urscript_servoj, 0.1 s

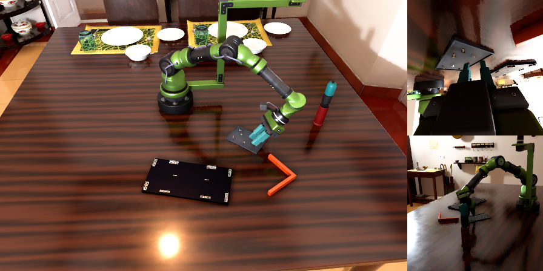R joints -52 57 8 68 -64 109 -62, 314 315 37, 7 -64 -76, 100 10 1, 25. Camera 1111 41 865, -71 6 -70, 9 100 0
servoj([-0.9143, 1.0017, 0.1333, 1.1915, -1.1215, 1.9029, -1.0873])
rq_move(188)

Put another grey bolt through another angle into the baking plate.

servoj([-0.9133, 1.0092, 0.1320, 1.1835, -1.1157, 1.9094, -1.0797])
rq_move(202)
